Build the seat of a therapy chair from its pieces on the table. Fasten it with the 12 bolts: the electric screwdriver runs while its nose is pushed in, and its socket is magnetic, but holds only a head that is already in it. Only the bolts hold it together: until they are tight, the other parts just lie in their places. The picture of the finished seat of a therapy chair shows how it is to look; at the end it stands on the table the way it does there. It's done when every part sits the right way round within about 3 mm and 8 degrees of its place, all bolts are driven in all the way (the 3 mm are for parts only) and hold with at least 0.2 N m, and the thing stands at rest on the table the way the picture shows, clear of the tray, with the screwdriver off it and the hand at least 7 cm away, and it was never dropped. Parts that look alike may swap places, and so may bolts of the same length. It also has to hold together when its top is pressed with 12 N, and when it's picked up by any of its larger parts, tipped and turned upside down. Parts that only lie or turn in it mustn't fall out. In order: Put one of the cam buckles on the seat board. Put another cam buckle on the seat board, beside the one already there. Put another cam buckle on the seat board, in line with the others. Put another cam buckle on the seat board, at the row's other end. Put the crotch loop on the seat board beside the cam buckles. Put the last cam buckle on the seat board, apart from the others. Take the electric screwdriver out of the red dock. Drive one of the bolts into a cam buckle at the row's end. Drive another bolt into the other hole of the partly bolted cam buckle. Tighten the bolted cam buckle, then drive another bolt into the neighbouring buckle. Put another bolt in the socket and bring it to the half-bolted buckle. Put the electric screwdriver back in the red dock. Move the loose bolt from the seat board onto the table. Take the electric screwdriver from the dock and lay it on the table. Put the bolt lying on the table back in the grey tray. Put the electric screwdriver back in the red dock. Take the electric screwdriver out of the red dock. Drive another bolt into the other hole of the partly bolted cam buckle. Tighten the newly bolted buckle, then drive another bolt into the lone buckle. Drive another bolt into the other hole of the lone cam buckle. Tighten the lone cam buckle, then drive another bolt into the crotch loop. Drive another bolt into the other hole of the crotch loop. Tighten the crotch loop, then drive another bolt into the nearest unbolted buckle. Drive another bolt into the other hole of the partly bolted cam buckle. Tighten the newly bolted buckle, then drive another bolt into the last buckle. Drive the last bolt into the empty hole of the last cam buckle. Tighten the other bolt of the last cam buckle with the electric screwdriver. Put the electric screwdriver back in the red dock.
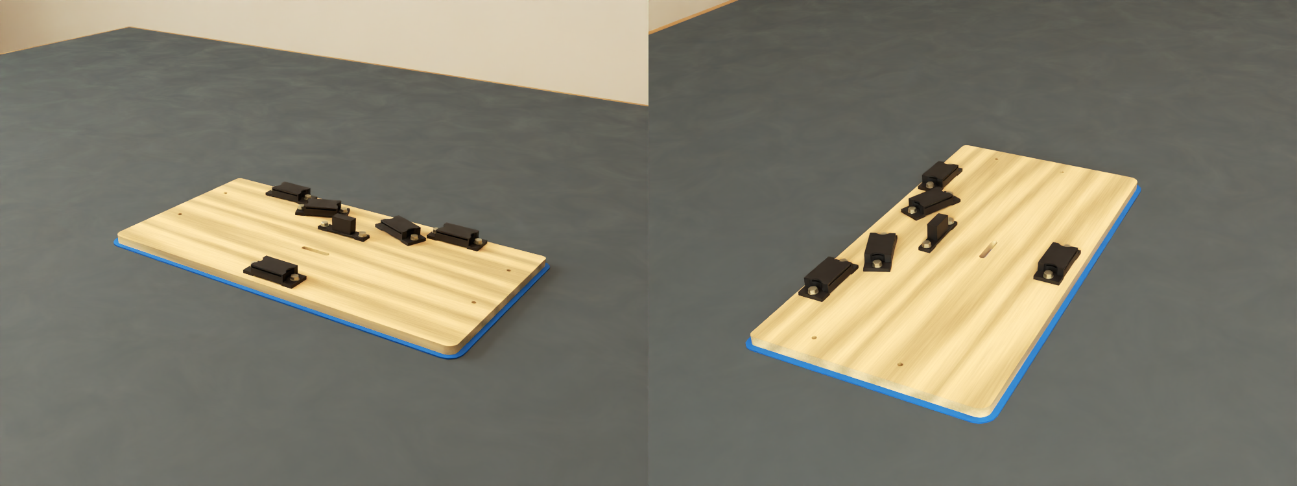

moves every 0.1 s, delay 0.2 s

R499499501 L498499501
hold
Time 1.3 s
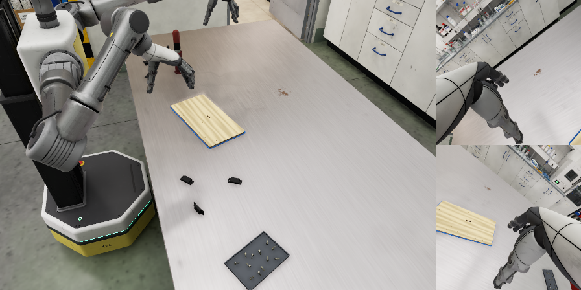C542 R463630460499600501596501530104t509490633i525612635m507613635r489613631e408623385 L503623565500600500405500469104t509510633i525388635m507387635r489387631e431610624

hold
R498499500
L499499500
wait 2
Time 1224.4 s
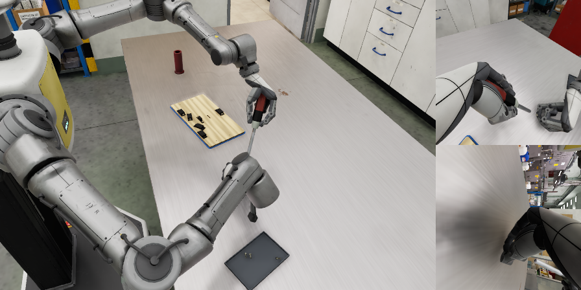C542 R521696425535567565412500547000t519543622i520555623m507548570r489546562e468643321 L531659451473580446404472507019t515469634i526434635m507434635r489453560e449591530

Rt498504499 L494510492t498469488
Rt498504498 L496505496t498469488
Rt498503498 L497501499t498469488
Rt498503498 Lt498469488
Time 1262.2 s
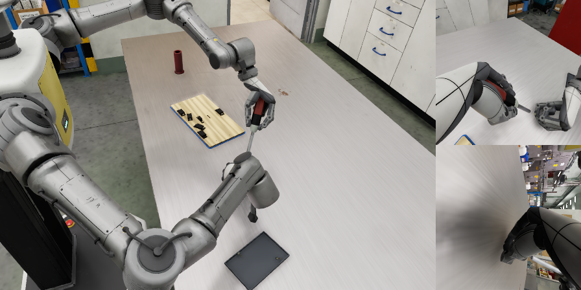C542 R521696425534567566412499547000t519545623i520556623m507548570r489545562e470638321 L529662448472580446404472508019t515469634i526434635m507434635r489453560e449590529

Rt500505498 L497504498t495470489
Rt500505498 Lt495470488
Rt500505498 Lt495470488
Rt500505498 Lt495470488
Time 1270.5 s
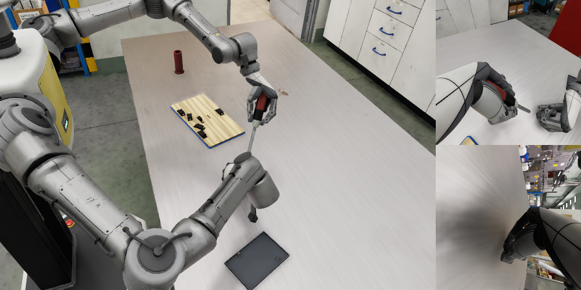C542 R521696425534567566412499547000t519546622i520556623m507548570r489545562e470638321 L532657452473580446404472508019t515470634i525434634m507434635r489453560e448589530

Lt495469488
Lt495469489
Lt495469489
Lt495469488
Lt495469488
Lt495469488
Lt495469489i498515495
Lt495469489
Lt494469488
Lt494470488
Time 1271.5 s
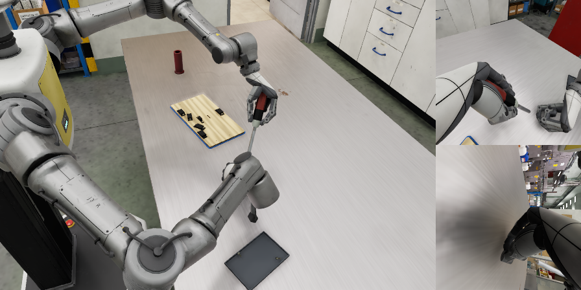C542 R521696425534567566412499547000t519546622i520556623m507548570r489545562e470638321 L532657452473580446404472508019t515469634i526434635m507434635r489453560e448589530

Lt494470488
Lt494470488
Lt494470488
Lt494470488
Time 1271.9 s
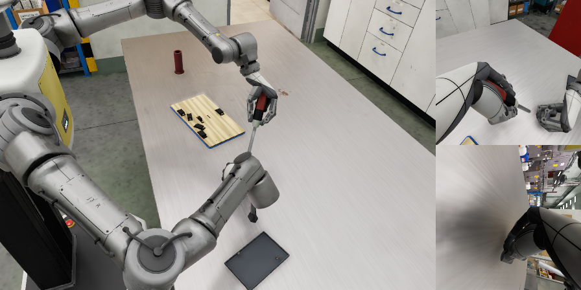C542 R521696425534567566412499547000t519546622i520556623m507548570r489545562e470638321 L532657452473580446404472508019t515469634i526434635m507434635r489453560e448589530

Lt494470488
Lt494470489i496515494
Lt494470489
Lt494470489
Lt494469488
Lt494469488
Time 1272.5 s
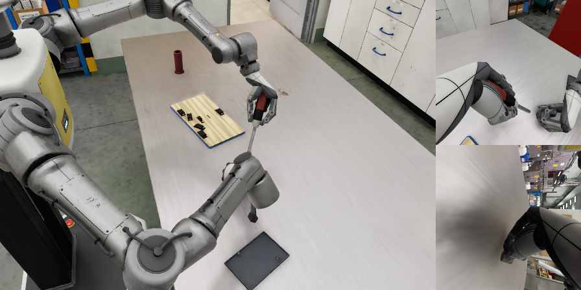C542 R521696425534567566412499547000t519546622i520556623m507548570r489545562e470638321 L532657452473580446404472508019t515470634i525434635m507434635r489453560e448589530

Lt494469488
Lt494469488
Lt494469488i498515494
Lt494469488
Lt494469489
Lt494470489
R499496499499500500500 L494497504501501499500t494470489
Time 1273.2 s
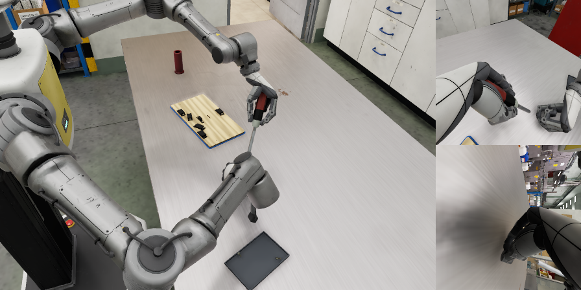C542 R521696425534567566412499547000t519546622i520556623m507548570r489545562e470638321 L532657452473580446404472508019t515470634i526434635m507434635r489453560e448589530

R499492497498499500500 L489494508503502499500t494469489
R501483490495497502500t500503498i500497498m500500501r500500501 L480489515506504497500t494469489
R503475480492494504500t500499499i500502499m500498504r500499505e509477502 L471485522509506496500t494469489e484475518
R505472470488492505500t499495500i499506500m500497506r500499506 L465485527510507495500t494469488
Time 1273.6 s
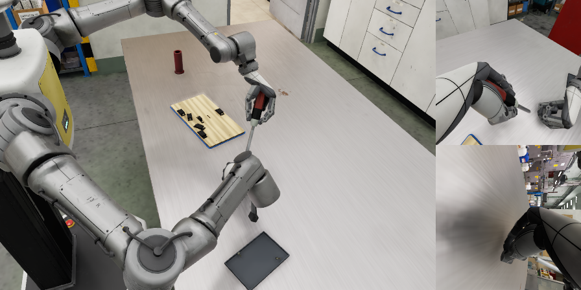C542 R521694423533569565411500546000t519546622i520556623m507548570r489545562e471635320 L529656454473582450404473509019t515470634i526434635m507434635r489453560e446585534

R506474462484489506500t499494501i499507501m499499508r500499506 L463487530511508494500t494469488
R506478457482488506500i499505501r500499505 L462491531512509494500t494469488e474478523
R505483455481488506500m499501504 L461493530512509494500t494469488
R502489453479487506500t500499500m500501502e512481513 L461495529512509493500t494469488
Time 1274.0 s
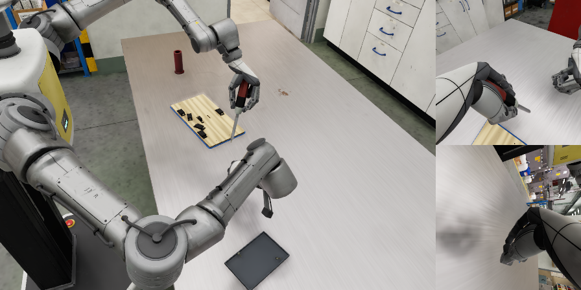C542 R523684409519582554406501533000t518541622i519562623m507546577r489544569e474623321 L514651467476591466403480515019t515470634i526434635m507434635r489453560e434573544

R499495452478487505500 L461497530511510493500t494469488m500512495
R497502451478487503500 L460501530511510493500t494469488
R494510451479487502500 L459505531511509492500t494469488e470499526
R492516454480488502500 L460509529510508492500t494469488
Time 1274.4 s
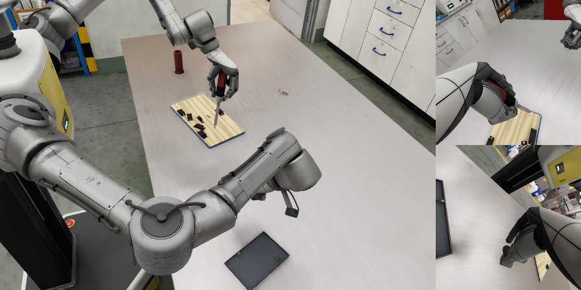C542 R524681387505595530401501515000t518539623i519563624m507547579r489543571e477617323 L498650480484598485404488526019t515470634i526434635m507434635r489453560e421568556

R492520459481489501500 L462512526509508493500t494469488
R493519468484491500500 L469516521507506495500t494469488
R495514479489494500500 L479516513504504497500t494469488
R496508489494496500500 L489513507502502499500t494469488
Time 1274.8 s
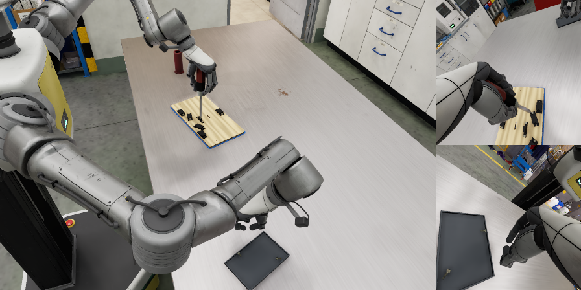C542 R521689367501600504400501498000t518539623i519563624m507547580r489543571e477617323 L482655493495600501407495536019t515470634i526434635m508434635r489453560e408572567

R498503495 L496510503t494469488
L498505500t494469488
Lt494469488
Lt494469488
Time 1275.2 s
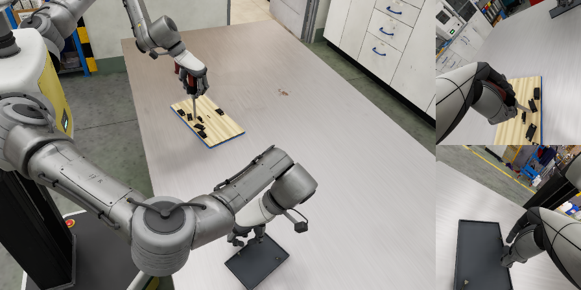C542 R520692362500600497400500493000t518539623i519563624m507547580r489543571e476618323 L478661496497600504407496538019t515470634i526434635m508434635r489453560e407576569

Lt494469488
Lt494469488
Lt494469488
Lt494469489
Lt494469489
Lt494469489
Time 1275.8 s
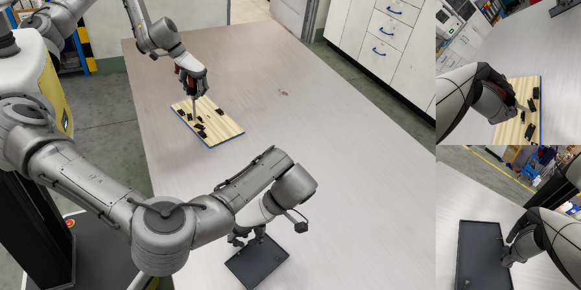C542 R520692362501600496400500493000t518539623i519563624m507547580r489543571e476618323 L478661495497600504407496538019t515470634i526434635m508434635r489453560e407576569

Lt494469488
Lt494469488
Lt494469488
Lt494469489m499512495
Lt494469489
Lt494469488
Lt494469488
Lt494469488
Lt494469488
Lt494469488
Lt495469488
Lt495469488
Lt495469488
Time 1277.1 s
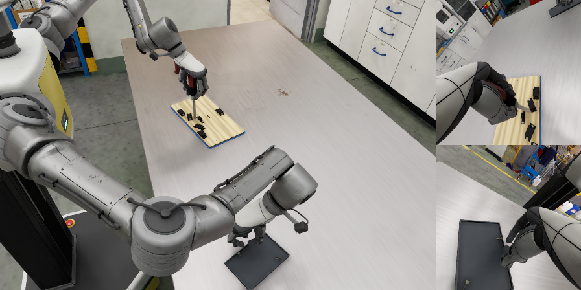C542 R520692362501600496400500493000t518539623i519563624m507547580r489543571e476618323 L478661495497600504407496538019t515469634i526434635m508434635r489453560e407576569

Lt495469488
Lt495469488
Lt495469488
Lt495469488
Lt495469488
Lt495469488
Lt495469488
Lt495469488
Lt495469488
Lt495469488
Lt495469488
Lt495469488
Lt495469488
Lt495469488
Lt495469488
Lt495469488
Lt495469488
Lt495469488
Lt495469488
Lt495469488
Lt495469488
Lt495469488
Lt495469488
Lt495469488
Lt495469488
Lt495469488
Lt495469488
Lt495469488
Lt496469488
Lt496469488
Lt496469488
Lt496469488
Lt496469488
Lt496469488
Lt496469488
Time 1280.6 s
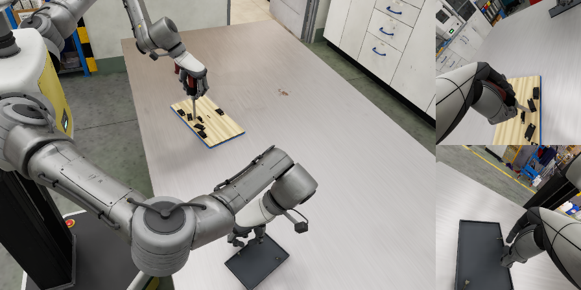C542 R520692362501600496400500493000t518539623i519563624m507547580r489543571e476618323 L478661495497600504407496538019t515469634i526434635m508434635r489453560e407576569

Lt496469488
Lt496469488
Lt496469488
Lt496469488
Lt496469488
Lt496469488i497514495
Lt496469488
Lt496469488m499513494
Lt496469488
Lt496469488
Lt496469488
Lt496469488
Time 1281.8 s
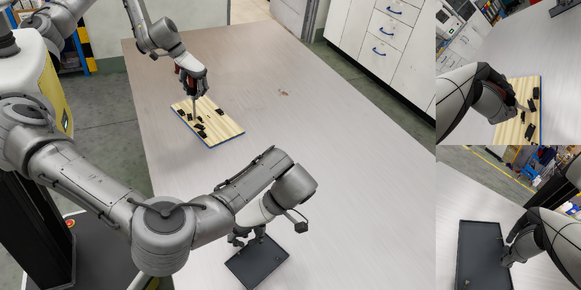C542 R520692362501600496400500493000t518539623i519563624m507547580r489543571e476618323 L478661495497600504407496538019t515469634i526434635m508434635r489453560e407576569

Lt496469488
Lt496469488
Lt496469488
Lt496469488
Lt496469488
Lt496469488
R497497501500498499500e503496503 L500501499t496469488
R495495501500495499500 L501504496t496469488
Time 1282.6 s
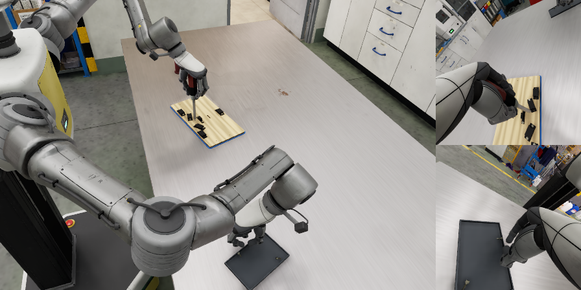C542 R520692362501600496400500493000t518539623i519563624m507547580r489543571e476618323 L478661495497600504407496538019t515469634i526434635m508434635r489453560e407576569

R493495501500489500500e503490503 L500506495t496469488
R490497502500483500500 L500507496t496469488
R489499502499483500500 L499506498t496469488
R490502501499487500500 L498503500t497469488
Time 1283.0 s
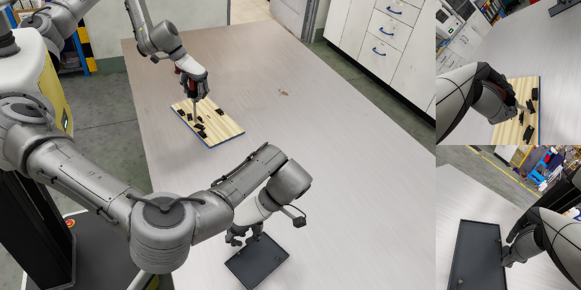C542 R518691363502600497403501477000t518539623i519563624m507547580r489543571e477614323 L479664494497600504407495538019t515469634i526434635m508434635r489453560e410578569

R494502501500492500500 L499501500t497469488
L501500499t497469488
Lt497469488
L497500500t497469488
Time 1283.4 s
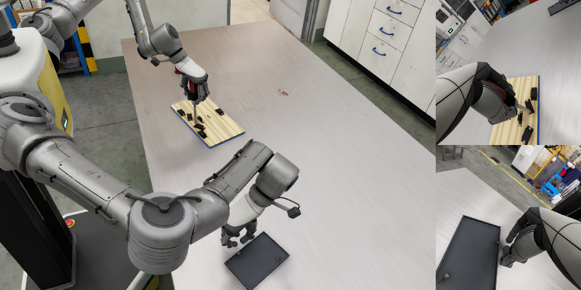C542 R515692363502600497407501464000t518539623i519563624m507547580r489543571e476615322 L479665493497600504407496538019t515469634i526434635m508434635r489453560e410579569

Lt497469488
L499500500t497469488
Lt497469488
L498500502t497469488
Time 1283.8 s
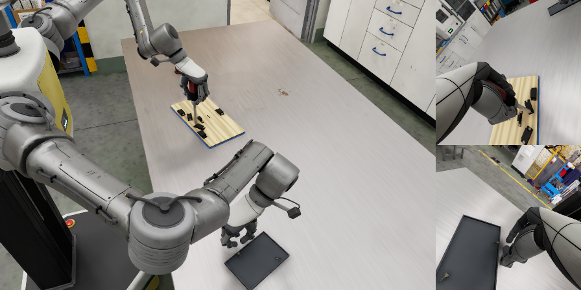C542 R515692363502600497407501464000t518539623i519563624m507547580r489543571e476615322 L479665493497600504407496538019t515469634i526434635m508434635r489453560e410580569

Lt497469488
L501501501t497469488
L501501500t497469488
L497500501t497469489
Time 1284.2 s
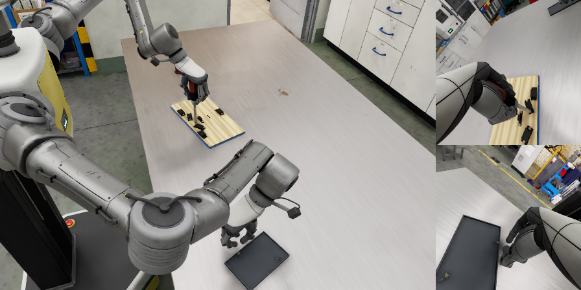C542 R515692363502600497407501464000t518539623i519563624m507547580r489543571e476615322 L479665493497600504407496538019t515469634i526434635m508434635r489453560e410580569

L496500501t497469489
L499501500t497469488m498513494
Lt497469488e504499497
L499502501t497469488
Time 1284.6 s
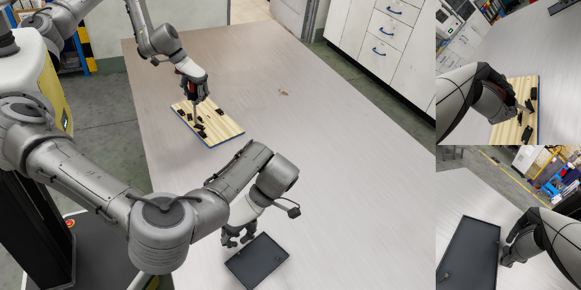C542 R515692363502600497407501464000t518539623i519563624m507547580r489543571e476615322 L479665493497600504407496538019t515469634i526434635m508434635r489453560e410580569

Lt497469488
Lt497469488
Lt497469489
Lt497469489
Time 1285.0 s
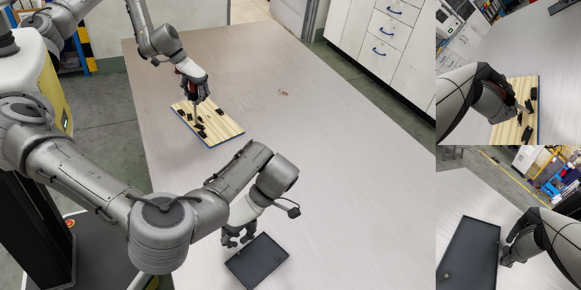C542 R515692363502600497407501464000t518539623i519563624m507547580r489543571e476615322 L479665494497600504407496538019t515469634i526434635m506434635r489453560e410579569

Lt497469488
Lt497469488
Lt497469488
Lt497469489
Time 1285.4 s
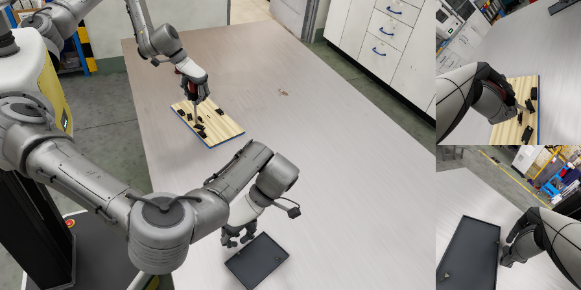C542 R515692363502600497407501464000t518539623i519563624m507547580r489543571e476615322 L479665494497600504407496538019t515469634i526434635m506434634r489453560e410579569

Lt497469489
Lt497469489
Lt497469488
Lt497469488
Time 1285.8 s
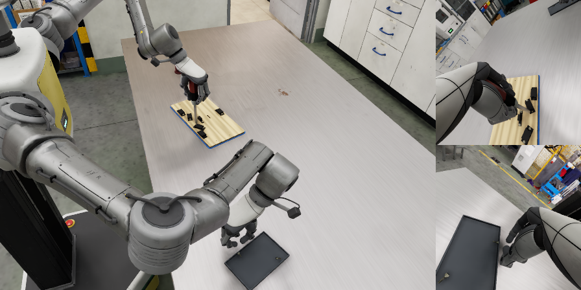C542 R515692363502600497407501464000t518539623i519563624m507547580r489543571e476615322 L479665494497600504407496538019t515469634i526434635m506434634r489453560e410579569

Lt497469488
Lt496469489
Lt496469489
Lt496469489
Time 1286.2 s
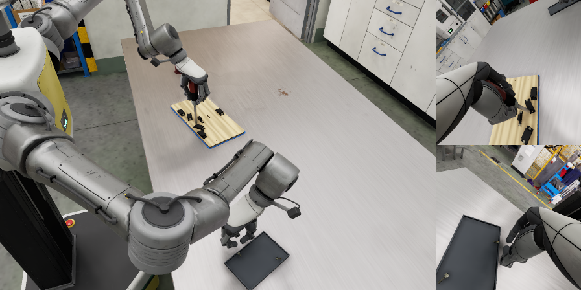C542 R515692363502600497407501464000t518539623i519563624m507547580r489543571e476615322 L479665494497600504407496538019t515469634i526434635m506434634r489453560e410579569

Lt496469489
Lt496469488
Lt496469488
Lt496469488
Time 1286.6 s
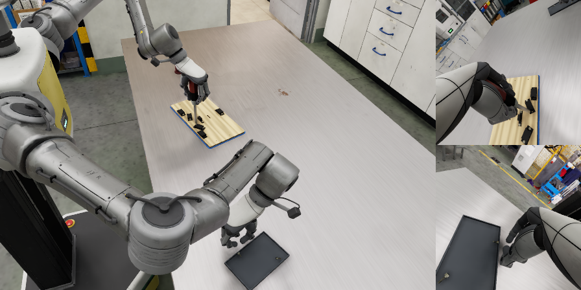C542 R515692363502600497407501464000t518539623i519563624m507547580r489543571e476615322 L479665494497600504407496538019t515469634i526434635m506434634r489453560e410579569

Lt496469489m500512495
Lt496469489
Lt496469489
Lt496469488
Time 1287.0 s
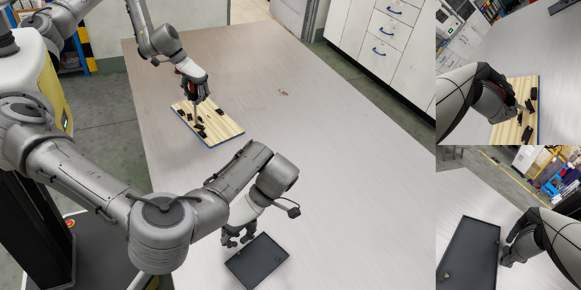C542 R515692363502600497407501464000t518539623i519563624m507547580r489543571e476615322 L479665494497600504407496538019t515469634i526434635m507434635r489453560e410579569

Lt496469488
Lt496469488
Lt496469488
Lt496469488
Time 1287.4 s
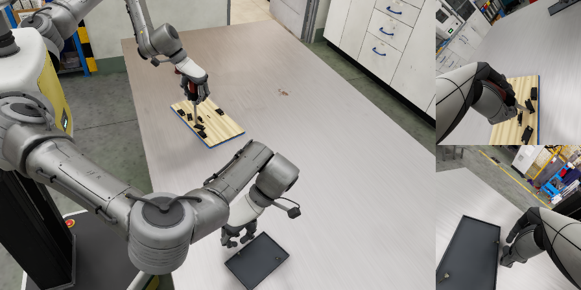C542 R515692363502600497407501464000t518539623i519563624m507547580r489543571e476615322 L479665494497600504407496538019t515469634i526434635m507434635r489453560e410579569

Lt496469488
L499500501t496469488
L499496501t496469488
L500492502t496469488
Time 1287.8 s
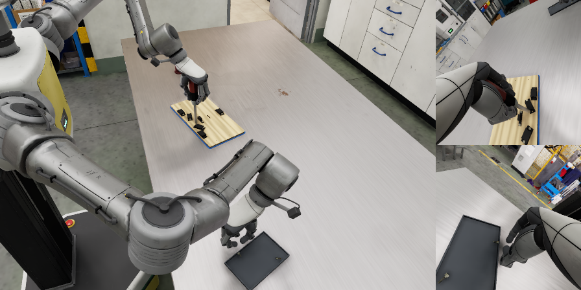C542 R515692363502600497407501464000t518539623i519563624m507547580r489543571e476615322 L479665494497600504407496538019t515469634i526434635m507434635r489453560e410579569

L502488502t496469488
L502487502t496469488
L500492501t496469488
Lt496469488
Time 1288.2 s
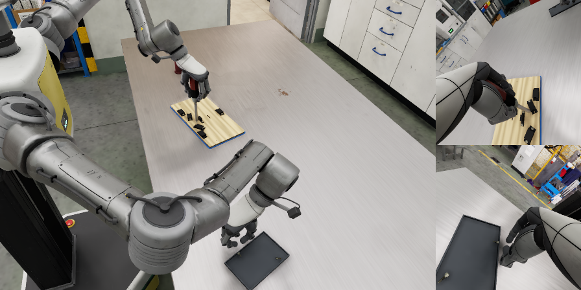C542 R515692363502600497407501464000t518539623i519563624m507547580r489543571e476615322 L480662494497600504407496538019t515469634i526434635m507434635r489453560e409576568

L499498500t496469488
Lt496469488
Lt496469488
Lt496469488
Lt495469488
Lt495469488
Lt495469488
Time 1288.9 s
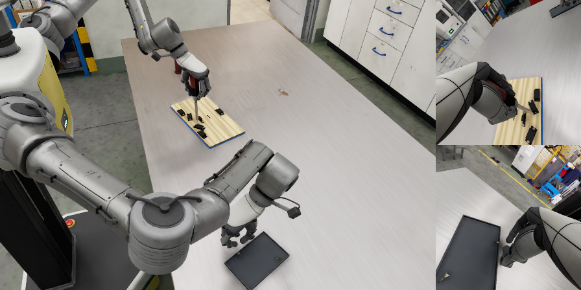C542 R515692363502600497407501464000t518539623i519563624m507547580r489543571e476615322 L480661494497600504407496538019t515469634i526434635m507434635r489453560e409576568

Lt495469488
Lt495469488
Lt495469488
Lt495469488
Lt495469488
Lt495469488
Lt495469488
Lt495469488
Lt495469488
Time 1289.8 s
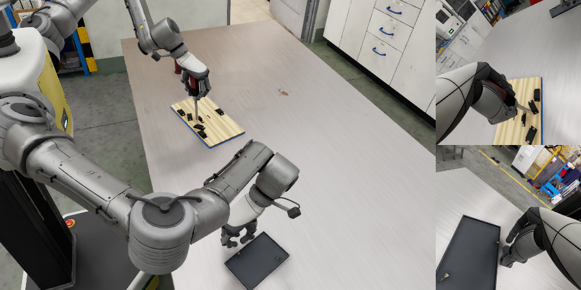C542 R515692363502600497407501464000t518539623i519563624m507547580r489543571e476615322 L480661494497600504407496538019t515469634i526434635m507434635r489453560e409576568

Lt495469488
Lt495469488
Lt495469488
Lt495469488
Lt495469488
Lt495469488
Lt495469488
Lt495469488
Lt495469488
Lt495469488
Lt495469488
Lt495469488
Lt495469488
Lt495469488
Lt495469488
L499499500t495469488
L497502498t495469488
L494504496t495469488
L493506496t495469488
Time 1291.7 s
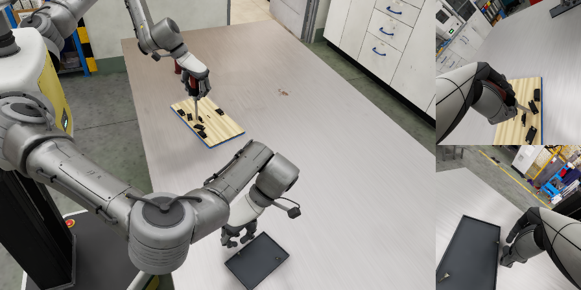C542 R515692363502600497407501464000t518539623i519563624m507547580r489543571e476615322 L480661494497600504407496538019t515469634i526434635m507434635r489453560e409576568

L494507497t495469488
L497505499t495469488
L499502500t495469488i497515494
L501500500t495469488
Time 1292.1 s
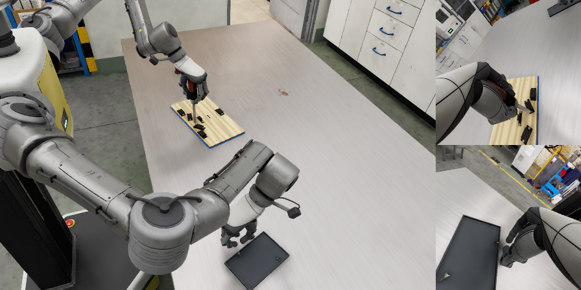C542 R515692363502600497407501464000t518539623i519563624m507547580r489543571e476615322 L478664493497600504407496538019t515469634i526434635m507434635r489453560e410579569

L502499499t495469488m500512495
L499500499t495469488
L496500500t495469488
L497500500t495469488m499511495
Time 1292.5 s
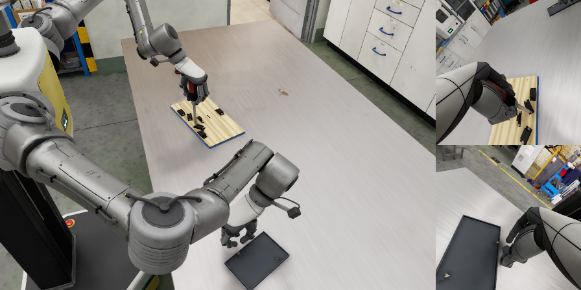C542 R515692363502600497407501464000t518539623i519563624m507547580r489543571e476615322 L479665492497600504407496538019t515469634i526434635m507434635r489453560e411580569

L501500499t495469488
L501499501t495469488
L497498503t495469488
L498498502t495469488
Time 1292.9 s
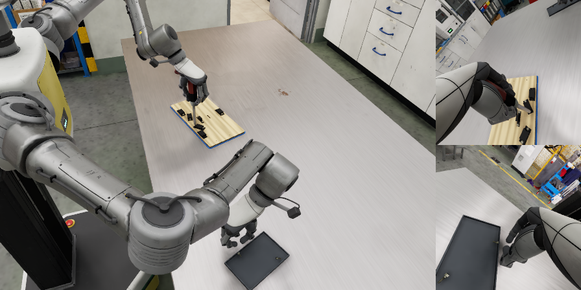C542 R515692363502600496407501464000t518539623i519563624m507547580r489543571e476615322 L479666492497600504407495538019t515470634i526434635m507434635r489453560e411580569

L502499499t495469488m499512495e504497496
Re502498503 L501499499t495469488
R499499500 L497499500t495469488
L497499500t495469488
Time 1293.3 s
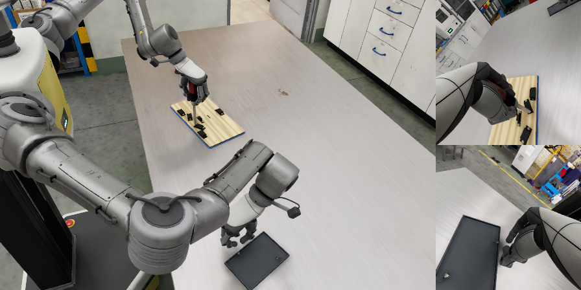C542 R515692363502600497407501464000t518539623i519563624m507547580r489543571e476614322 L479666493497600504407496538019t515469634i526434635m507434635r489453560e411579568

L500500499t495469488
Lt494469488
L499499500t494469488
Lt494469488
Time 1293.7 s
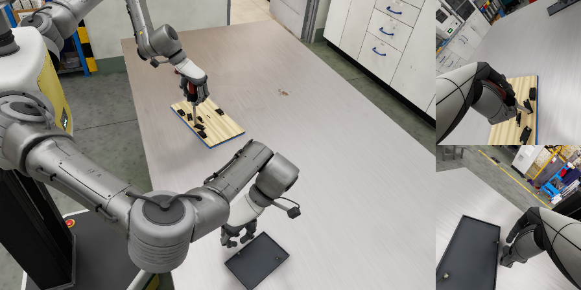C542 R515692364502600497407501464000t518539623i519563624m507547580r489543571e476614322 L479666492497600504407495538019t515470634i526434635m507434635r489453560e411579568

Lt494469488
L498498500t494469488
Lt494469488
Lt494469488
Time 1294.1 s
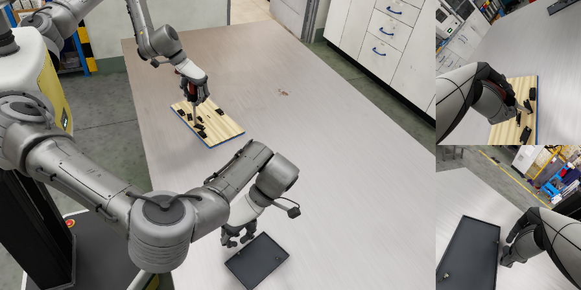C542 R515692363502600497407501464000t518539623i519563624m507547580r489543571e476614322 L479666493497600504407495538019t515469634i526434635m507434635r489453560e411579568

L499499500t494469488
Lt494469488
Lt494469488
Lt494469488
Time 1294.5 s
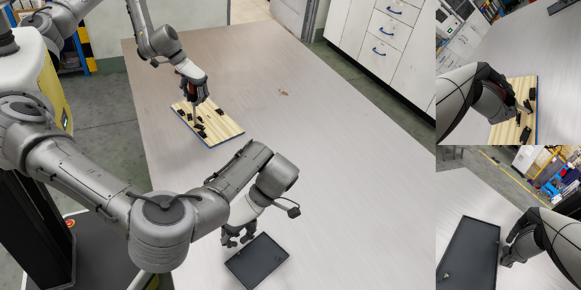C542 R515692363502600497407501464000t518539623i519563624m507547580r489543571e476614322 L478666492497600504407495538019t515469634i526434635m507434635r489453560e411579568

Lt494469488
Lt494469488
Lt494469488
Lt494469488
